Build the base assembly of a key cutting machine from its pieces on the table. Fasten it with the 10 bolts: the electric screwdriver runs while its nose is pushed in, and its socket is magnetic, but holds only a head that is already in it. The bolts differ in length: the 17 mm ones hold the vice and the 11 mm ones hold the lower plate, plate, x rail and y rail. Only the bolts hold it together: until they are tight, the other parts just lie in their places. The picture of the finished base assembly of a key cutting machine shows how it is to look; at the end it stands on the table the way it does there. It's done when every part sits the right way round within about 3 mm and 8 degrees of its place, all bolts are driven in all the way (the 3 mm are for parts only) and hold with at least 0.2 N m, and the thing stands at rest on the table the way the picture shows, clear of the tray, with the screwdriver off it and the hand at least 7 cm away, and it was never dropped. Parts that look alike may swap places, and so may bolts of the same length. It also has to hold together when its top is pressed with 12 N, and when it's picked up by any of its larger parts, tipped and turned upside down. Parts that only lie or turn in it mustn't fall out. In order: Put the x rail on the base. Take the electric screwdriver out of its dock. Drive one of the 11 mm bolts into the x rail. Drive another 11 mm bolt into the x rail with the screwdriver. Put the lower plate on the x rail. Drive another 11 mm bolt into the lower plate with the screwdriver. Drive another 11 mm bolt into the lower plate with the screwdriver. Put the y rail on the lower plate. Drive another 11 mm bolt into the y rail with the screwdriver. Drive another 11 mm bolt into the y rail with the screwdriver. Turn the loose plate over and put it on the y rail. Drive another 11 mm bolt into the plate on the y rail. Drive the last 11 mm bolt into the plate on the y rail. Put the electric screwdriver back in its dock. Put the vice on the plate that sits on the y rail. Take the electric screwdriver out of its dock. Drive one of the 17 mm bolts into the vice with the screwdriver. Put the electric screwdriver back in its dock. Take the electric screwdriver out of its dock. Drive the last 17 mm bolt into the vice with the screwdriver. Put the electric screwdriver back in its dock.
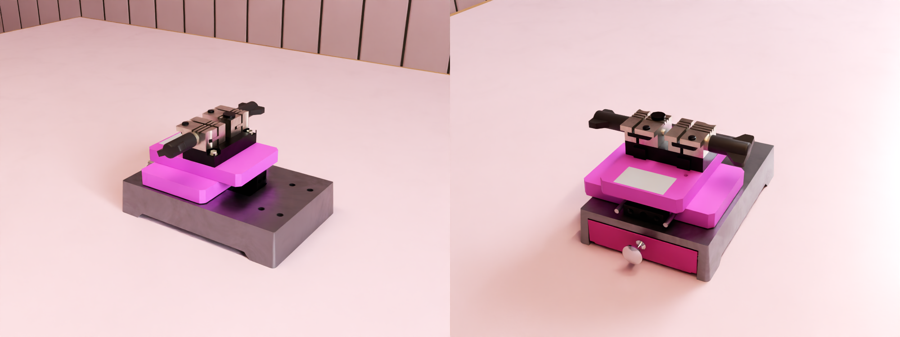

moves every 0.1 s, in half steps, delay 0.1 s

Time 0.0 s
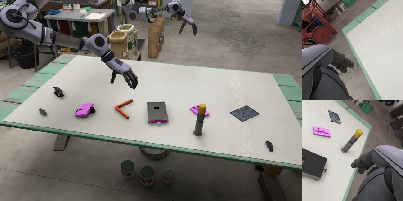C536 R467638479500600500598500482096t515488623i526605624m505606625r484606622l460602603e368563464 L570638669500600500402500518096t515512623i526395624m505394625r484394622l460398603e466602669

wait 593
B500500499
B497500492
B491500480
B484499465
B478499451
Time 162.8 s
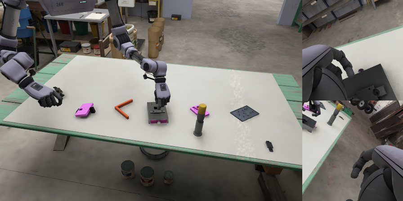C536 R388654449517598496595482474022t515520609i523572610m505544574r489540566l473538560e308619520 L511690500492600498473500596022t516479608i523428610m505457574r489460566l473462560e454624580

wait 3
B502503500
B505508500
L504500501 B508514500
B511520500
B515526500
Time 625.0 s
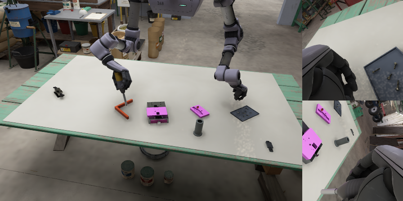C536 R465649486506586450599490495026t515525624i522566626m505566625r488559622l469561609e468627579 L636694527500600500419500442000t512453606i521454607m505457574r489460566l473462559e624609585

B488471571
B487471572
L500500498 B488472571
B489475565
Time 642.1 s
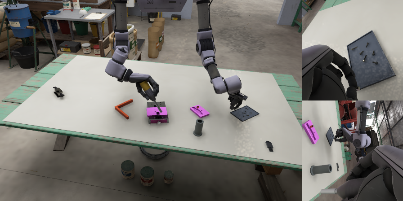C536 R503652471550567445586472544026t515525624i522566626m505566624r488559622l469561609e456627565 L620694502488599496424489436000t515459608i521449609m505455564r488458557l472460552e580624562

R569516461476494467500 L434486447485556516500
R559516462482496473500t504539483 L431490448481556517500
R548516466488498482500m499487495 L431492448479556515500
R535514473494498491500m499487495 L431492448479554515500
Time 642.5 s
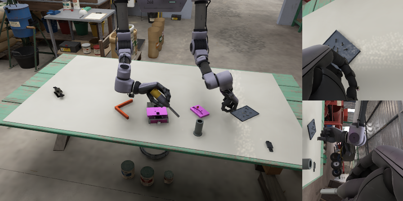C536 R518656462565544438576461552026t515525624i522566626m505566624r488559622l469561609e461626557 L604691491474596493407473475000t515459608i521449609m505455564r488458557l472460552e572626566

R522510480m499487495 L431486448476552514500
R513506487 L433476448474552512500
R507504494 L435468449474550512500
R503500497 L439462450472546513500
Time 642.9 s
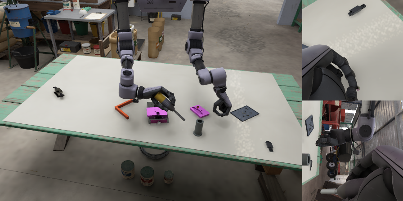C536 R523658459567541438575460553026t515525624i522566626m505566625r488559622l469561609e464623550 L589687479462592490408464518000t515459608i521449609m505455564r488458557l472460552e565626568

L440458452472544513500
L438460455470544513500
L436464455468544512500
L436470455467544510500
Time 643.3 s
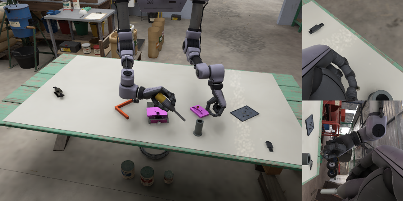C536 R523658458566542438575460553026t515525624i522566626m505566625r488559622l469561609e465623550 L575678469450586486424465554000t515459608i521449609m505455564r488458557l472460552e561626569

Rm499487494 L436476453465544510500i500504497
Rm499487494 L435484451463542511500
L435498451463540511500
L433514450461540511500
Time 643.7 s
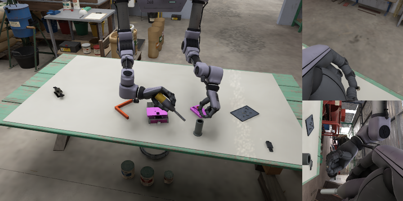C536 R523658458566542438575460553026t515525624i522566626m505566624r488559622l469561609e465623550 L561674459440578483448479583000t515459608i521449609m505455564r488458557l472460552e559626568

Rt505539484m499487495 L437522451461538511500
Rm499487495 L447522457467532508500
L459516466473524506500
L472510476481516505500
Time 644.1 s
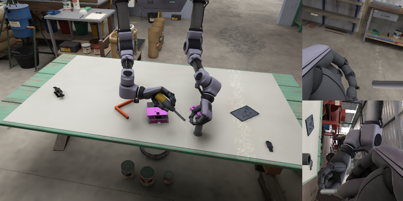C536 R523658458566542438575460553026t515525624i522566626m505566625r488559622l469561609e465623550 L547677449431570481473500596000t515459608i521449609m505455564r488458557l472460552e561624561

Rm499487494 L485504487488508503500
Rm499487494 L495500495495504503500
hold
L500500500
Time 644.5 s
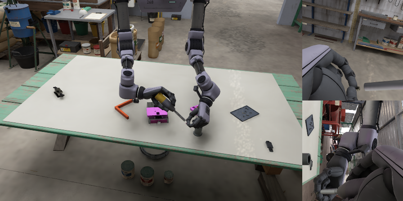C536 R523658458566542438575460553026t515525624i522566626m505566624r488559622l469561609e465623550 L544678447428567480479507598000t515459608i521449609m505455564r488458557l472460552e563623556

hold
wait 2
B500500502
B499498511
B497494526
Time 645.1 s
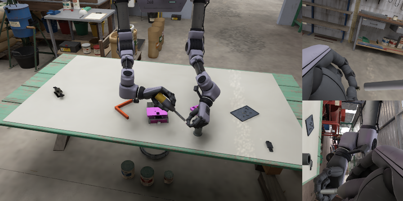C536 R523658458567542438575460553026t515525624i522566626m505566624r488559622l469561609e465623550 L545678447428567480479507597000t515459608i521449609m505455564r488458557l472460552e563623556

B496490542
B495488556
Rt506539483 B494486565
B493485569
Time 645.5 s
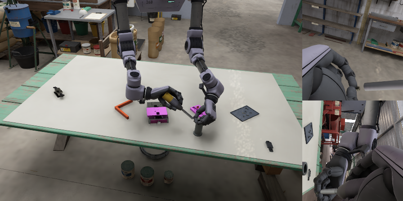C536 R534658462573542446568460561026t515525624i522566626m505566624r488559622l469561609e466623546 L557678453431567472468507594000t515459608i521449609m505455564r488458557l472460552e563623564

B493485569
B494486563
Rm499488495 B495488554
Rm499488495 B496491539
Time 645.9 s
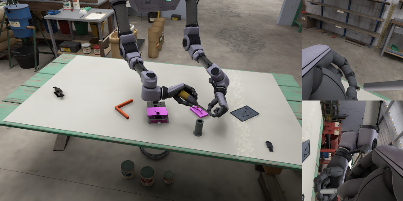C536 R554658471583542462554460574026t515525624i522566626m505566624r488559622l469561609e470623540 L578678467438567458449507586000t515459608i521449609m505455564r488458557l472460552e561623577

Rt505539484m499488495 B497495525
Rm499487495 B499498510
B498498512
B496496525
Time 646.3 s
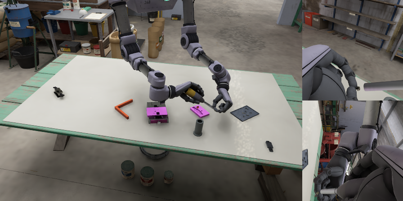C536 R561658476585542469548460578026t515525624i522566626m505566624r488559622l469561609e472623537 L585678474442567453442507581000t515459608i521449609m505455564r488458557l472460552e560623582

B492493543
Rt504539483 B490491555
B488489564
B488488567
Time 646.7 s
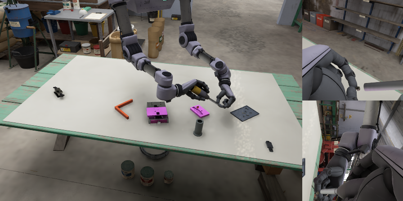C536 R571658485589542479538460583026t515525624i522566626m505566625r488559622l469561609e475623536 L595678486448567447433507574000t515459608i521449609m505455564r488458557l472460552e557623590

B488488567
Rm499487494 B490490561
Rm499487494 B492492550
B493494538
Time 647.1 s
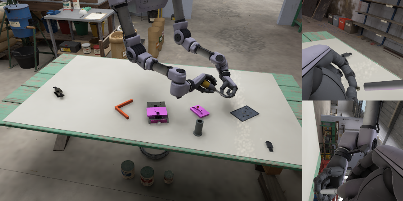C536 R584658504591542497521460589026t515525624i522566626m505566625r488559622l469561609e480623534 L608678509459567438420507560000t515459608i521449609m505455564r488458557l472460552e550623604

B496496522
Rm499488495
Rm499488495
hold
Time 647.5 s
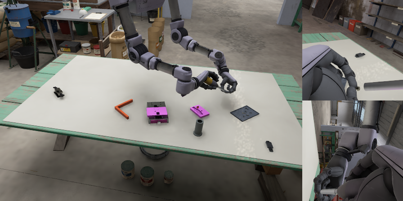C536 R588658511591542504515460590026t515525624i522566626m505566625r488559622l469561609e482623534 L611678518464566435416507553000t515459608i521449609m505455564r488458557l472460552e547623608

hold
hold
hold
hold
hold
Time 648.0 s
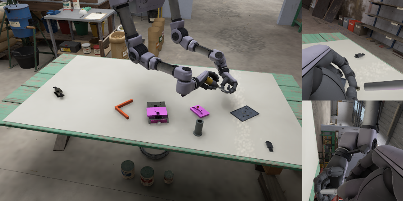C536 R588658511591542504515460590026t515525624i522566626m505566625r488559622l469561609e482623534 L611678518464567435416507554000t515459608i521449609m505455564r488458557l472460552e547623608

hold
hold
hold
hold
Rt505539483
hold
hold
hold
hold
hold
hold
hold
hold
hold
Rm499487494
Rm499487494
hold
Rm499488495
Rm499488495
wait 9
Rm499487494
Rm499487494
hold
Rm499488495
Rm499488495
hold
Rt506539483m499487494
Rm499487494
hold
Rm499488495
Rm499488495
Rm499488495
Rt504539484m499488495
Rm499488495
